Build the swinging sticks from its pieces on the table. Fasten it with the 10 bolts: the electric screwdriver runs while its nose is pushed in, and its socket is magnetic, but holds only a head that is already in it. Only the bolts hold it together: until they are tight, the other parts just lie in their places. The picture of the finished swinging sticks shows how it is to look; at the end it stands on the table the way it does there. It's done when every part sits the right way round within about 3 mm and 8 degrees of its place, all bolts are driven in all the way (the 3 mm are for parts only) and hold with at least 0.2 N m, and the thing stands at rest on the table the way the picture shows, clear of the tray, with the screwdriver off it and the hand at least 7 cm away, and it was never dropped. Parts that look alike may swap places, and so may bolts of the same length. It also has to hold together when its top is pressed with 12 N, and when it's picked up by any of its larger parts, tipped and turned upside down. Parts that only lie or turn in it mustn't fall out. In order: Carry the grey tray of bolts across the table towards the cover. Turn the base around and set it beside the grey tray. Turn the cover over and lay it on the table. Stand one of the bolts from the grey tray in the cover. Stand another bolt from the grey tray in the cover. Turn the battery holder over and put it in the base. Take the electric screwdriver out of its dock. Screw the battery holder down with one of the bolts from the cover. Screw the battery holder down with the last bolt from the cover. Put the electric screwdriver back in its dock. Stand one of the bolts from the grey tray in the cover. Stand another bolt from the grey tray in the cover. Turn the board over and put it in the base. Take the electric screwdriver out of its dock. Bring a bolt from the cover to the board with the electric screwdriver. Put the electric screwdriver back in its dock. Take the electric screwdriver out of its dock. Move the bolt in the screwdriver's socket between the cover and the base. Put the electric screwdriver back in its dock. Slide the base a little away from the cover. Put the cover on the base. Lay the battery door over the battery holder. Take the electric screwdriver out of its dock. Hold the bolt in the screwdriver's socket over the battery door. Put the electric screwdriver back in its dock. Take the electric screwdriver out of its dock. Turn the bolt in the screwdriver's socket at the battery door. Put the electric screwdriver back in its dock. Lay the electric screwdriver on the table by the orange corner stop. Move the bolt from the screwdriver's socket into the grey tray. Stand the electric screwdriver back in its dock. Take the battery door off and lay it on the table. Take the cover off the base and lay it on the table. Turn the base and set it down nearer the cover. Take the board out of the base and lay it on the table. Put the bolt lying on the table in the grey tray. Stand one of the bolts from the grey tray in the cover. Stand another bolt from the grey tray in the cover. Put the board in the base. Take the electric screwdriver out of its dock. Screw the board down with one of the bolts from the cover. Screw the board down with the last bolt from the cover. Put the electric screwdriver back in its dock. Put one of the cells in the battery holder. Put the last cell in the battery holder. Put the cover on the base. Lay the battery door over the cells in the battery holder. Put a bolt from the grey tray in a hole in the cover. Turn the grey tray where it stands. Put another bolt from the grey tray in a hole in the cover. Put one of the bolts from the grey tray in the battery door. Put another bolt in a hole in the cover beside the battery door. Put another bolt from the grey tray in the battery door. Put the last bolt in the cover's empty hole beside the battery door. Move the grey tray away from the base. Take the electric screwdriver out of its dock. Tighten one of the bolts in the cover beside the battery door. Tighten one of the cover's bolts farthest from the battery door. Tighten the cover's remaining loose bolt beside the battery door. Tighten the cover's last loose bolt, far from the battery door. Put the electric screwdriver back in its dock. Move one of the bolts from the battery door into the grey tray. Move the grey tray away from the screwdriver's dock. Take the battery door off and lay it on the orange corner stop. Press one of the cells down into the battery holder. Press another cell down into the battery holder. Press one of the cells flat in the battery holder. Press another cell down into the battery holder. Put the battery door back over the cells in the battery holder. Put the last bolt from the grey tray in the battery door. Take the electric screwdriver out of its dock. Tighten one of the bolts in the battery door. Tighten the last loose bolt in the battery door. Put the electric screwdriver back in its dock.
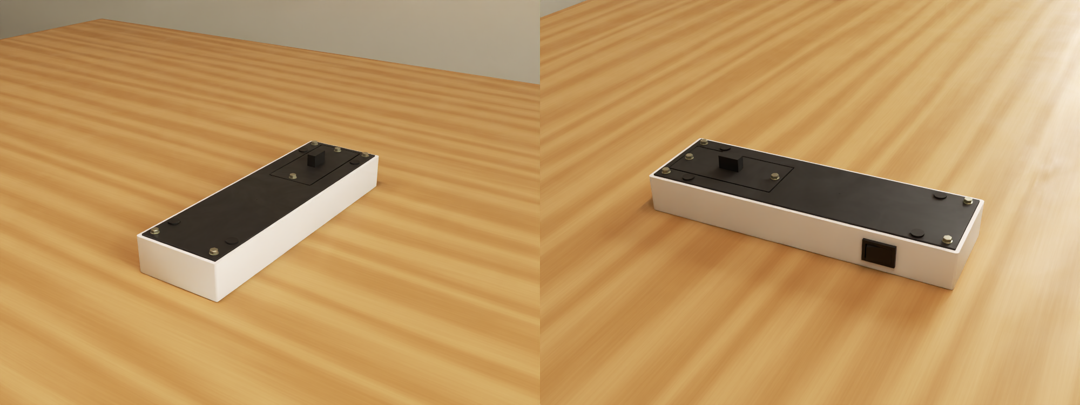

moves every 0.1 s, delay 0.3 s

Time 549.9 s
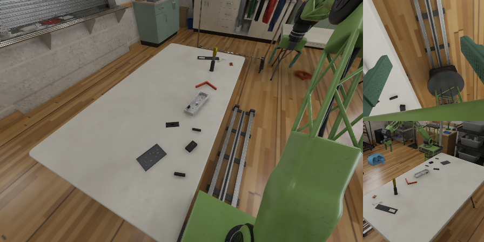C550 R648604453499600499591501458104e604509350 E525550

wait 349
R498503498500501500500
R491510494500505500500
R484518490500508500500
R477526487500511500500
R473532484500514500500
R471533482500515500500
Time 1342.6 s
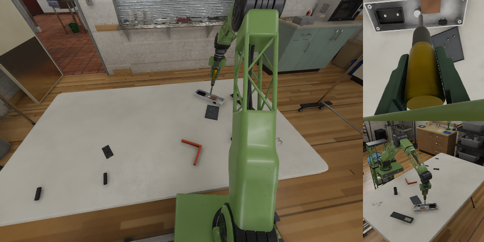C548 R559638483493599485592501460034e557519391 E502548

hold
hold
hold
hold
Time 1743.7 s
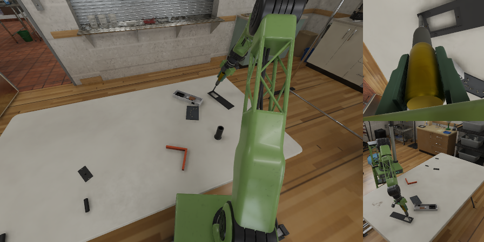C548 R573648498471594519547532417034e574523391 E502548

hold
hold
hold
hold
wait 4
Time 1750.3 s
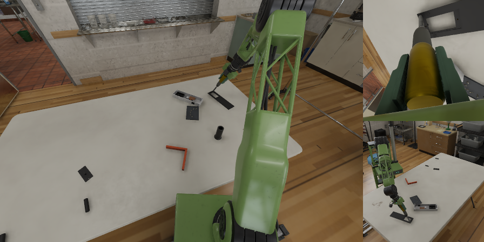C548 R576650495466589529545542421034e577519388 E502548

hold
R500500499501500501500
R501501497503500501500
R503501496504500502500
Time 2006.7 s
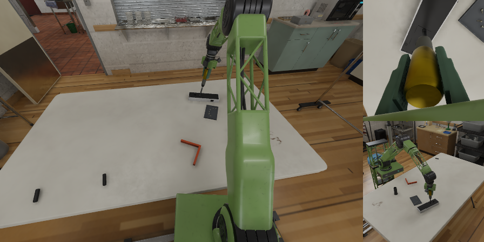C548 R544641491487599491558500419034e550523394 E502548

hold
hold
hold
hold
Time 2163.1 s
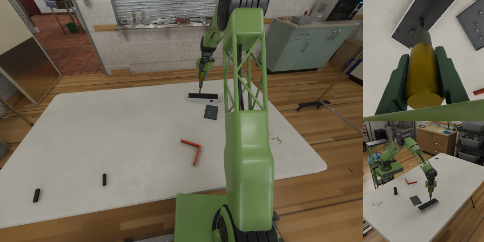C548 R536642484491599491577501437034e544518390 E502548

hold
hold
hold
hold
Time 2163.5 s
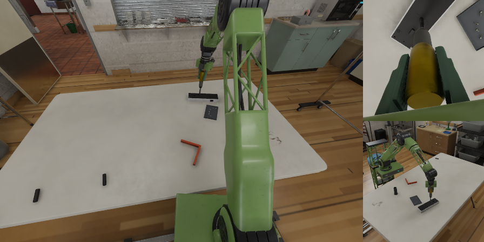C548 R536642484491599491577501437034e544518390 E502548

hold
hold
hold
hold
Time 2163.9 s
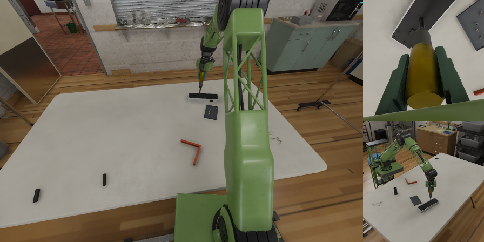C548 R536642484491599491577501437034e545518390 E502548

hold
hold
hold
hold
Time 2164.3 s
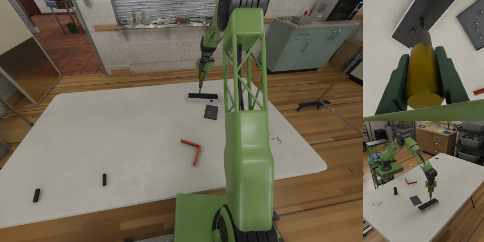C548 R536642484491599491577501437034e545518390 E502548

hold
hold
hold
hold
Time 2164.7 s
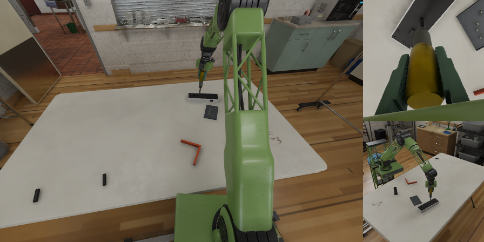C548 R536642484491599491577501437034e545518390 E502548

hold
R500499500
R500498500
R499498501
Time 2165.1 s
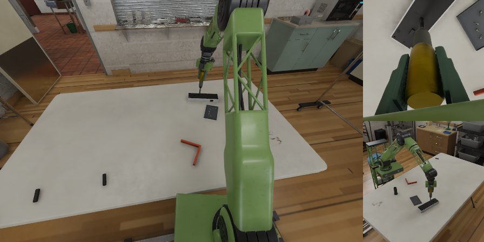C548 R536642484491599491577501437034e544518390 E502548

R500498501
R500497500
hold
R500497500
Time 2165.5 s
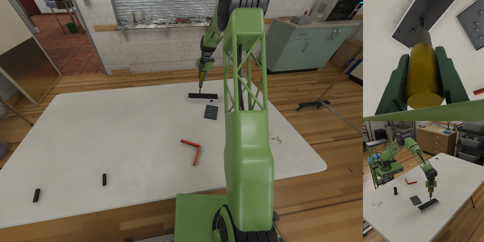C548 R536641484491599491577501437034e544518390 E502548

hold
hold
hold
hold
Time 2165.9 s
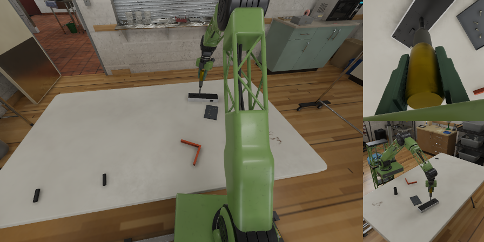C548 R536641484491599491577501437034e544518390 E502548

hold
hold
hold
hold
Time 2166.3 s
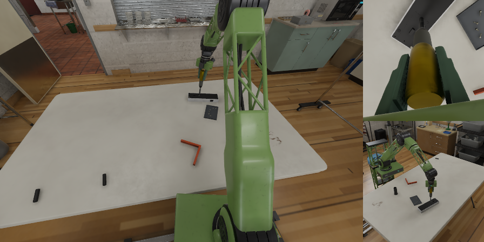C548 R536641484491599491577501437034e545518390 E502548

hold
hold
hold
hold
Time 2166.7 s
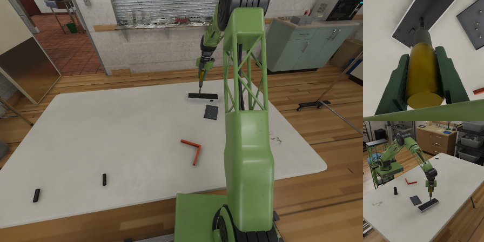C548 R536641484491599491577501437034e545518390 E502548

hold
hold
hold
hold
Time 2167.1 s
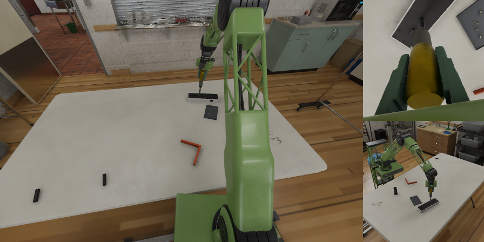C548 R536641484491599491577501437034e545518390 E502548

hold
hold
hold
hold
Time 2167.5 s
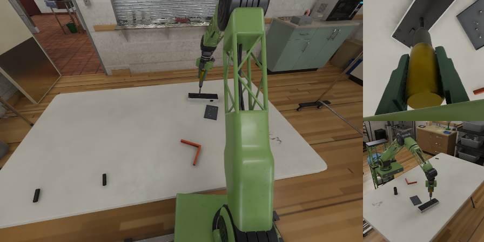C548 R536641484491599491577501437034e545518390 E502548

hold
hold
hold
hold
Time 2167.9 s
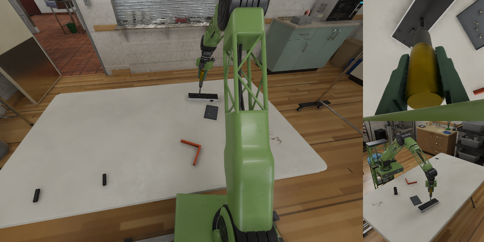C548 R536641484491599491577501437034e545518390 E502548

hold
hold
hold
hold
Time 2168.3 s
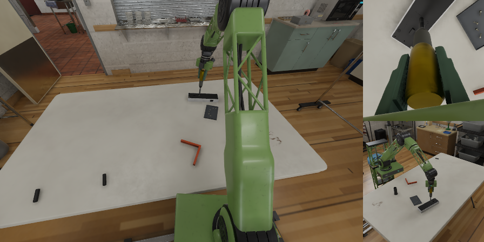C548 R536641484491599491577501437034e545518390 E502548

hold
hold
hold
hold
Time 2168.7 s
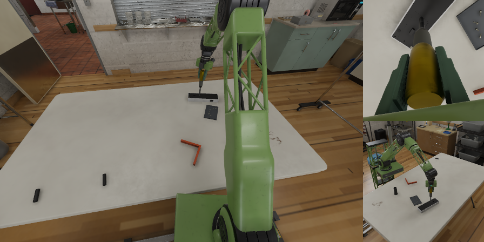C548 R536641484491599491577501437034e545518390 E502548

hold
hold
hold
hold
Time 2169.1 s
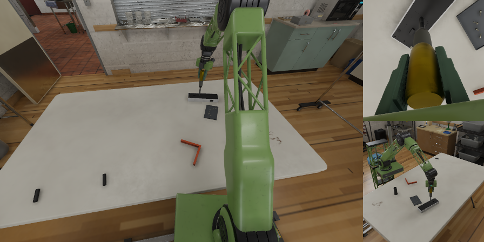C548 R536641484491599491577501437034e545518390 E502548

hold
hold
hold
hold
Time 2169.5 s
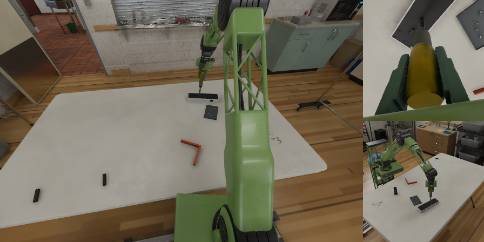C548 R536641484491599491577501437034e545518390 E502548

hold
hold
hold
hold
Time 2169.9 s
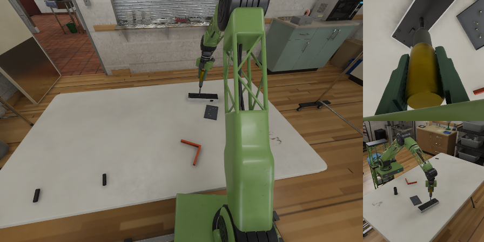C548 R536641484491599491577501437034e545518390 E502548

hold
hold
hold
hold
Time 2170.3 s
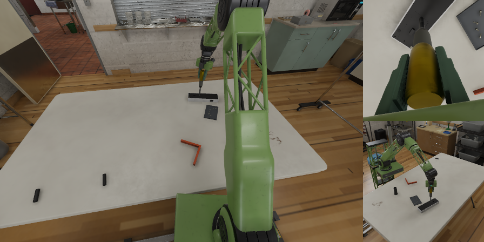C548 R536641484491599491577501437034e545518390 E502548

hold
hold
hold
hold
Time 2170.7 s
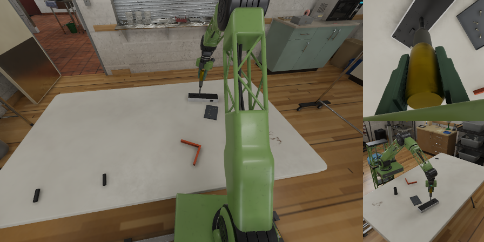C548 R536641484491599491577501437034e545518390 E502548

hold
hold
hold
hold
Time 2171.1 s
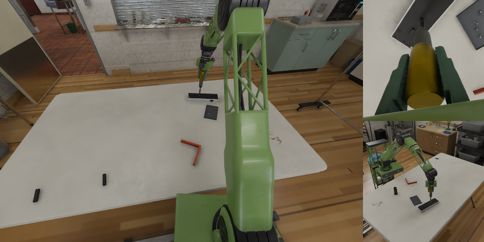C548 R536641484491599491577501437034e545518390 E502548

hold
hold
R502499498501499502500
R506500495503499504500
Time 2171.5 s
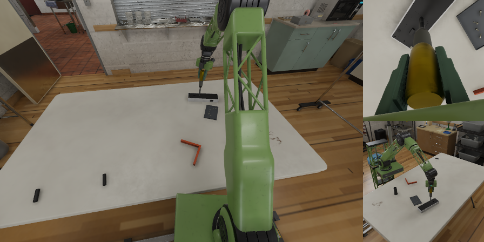C548 R536641484491599491577501437034e545518390 E502548

R508500493504500505500
R508500494504501505500
R508500495504500505500
R507500495504500505500
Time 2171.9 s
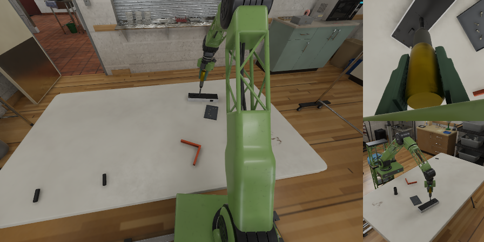C548 R537641483487599494578507438034e546517388 E502548

R504500496503500503500
R502499498
hold
hold
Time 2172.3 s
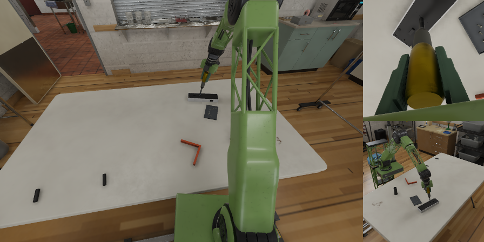C548 R540641481480598500577516438034e551513385 E502548

hold
hold
hold
hold
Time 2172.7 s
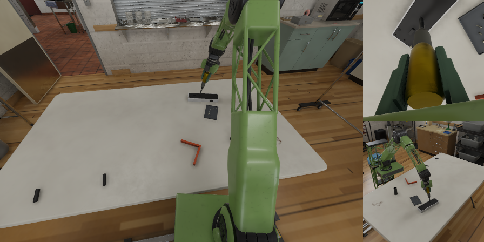C548 R541641480479598500577516438034e551512384 E502548

hold
hold
hold
hold
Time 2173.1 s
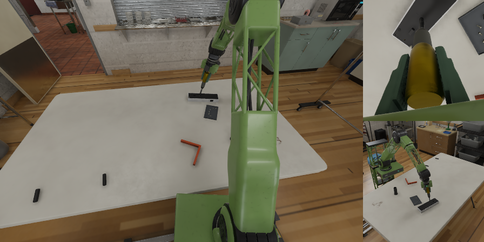C548 R541641480480598500577516438034e551512384 E502548

hold
hold
hold
hold
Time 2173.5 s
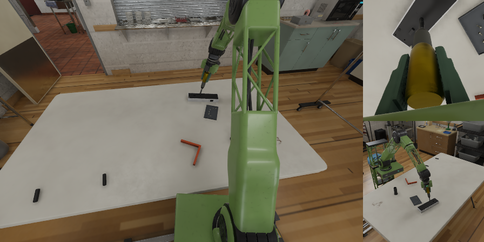C548 R541641480480598500577516438034e551512384 E502548

hold
hold
hold
hold
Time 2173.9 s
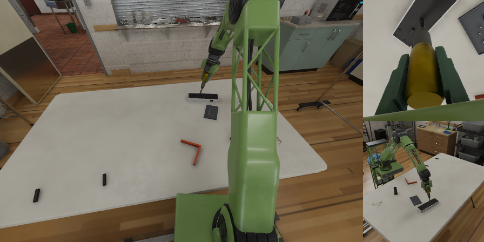C548 R541641480480598500577516438034e551512384 E502548

hold
R499500500
R499501500
hold
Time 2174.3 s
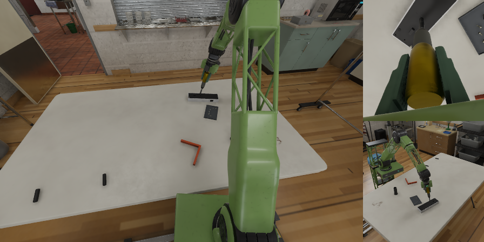C548 R541641480480598500577516438034e551512384 E502548

R499499499
hold
R500499500
hold
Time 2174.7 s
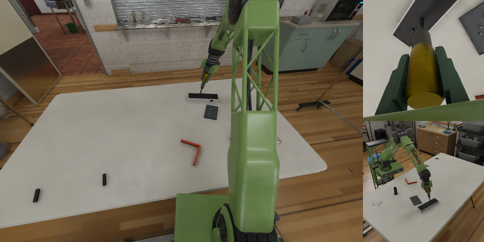C548 R540642480479598500577516438034e551513385 E502548

hold
hold
hold
hold
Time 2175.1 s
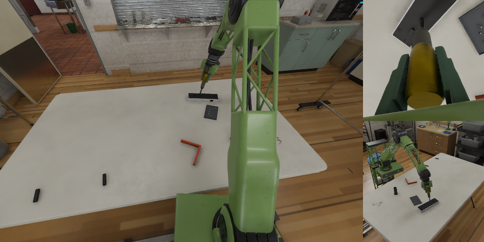C548 R540642480480598500577516438034e551513384 E502548

hold
R500499501
hold
hold
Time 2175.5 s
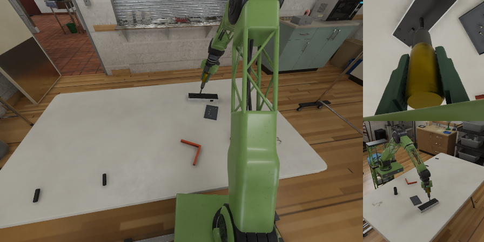C548 R540642480480598500577516438034e551513385 E502548

hold
hold
hold
hold
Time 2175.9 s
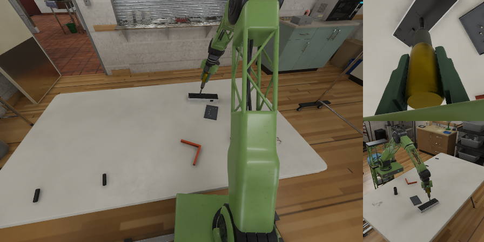C548 R540642480480598500577516438034e551513385 E502548

hold
hold
hold
hold
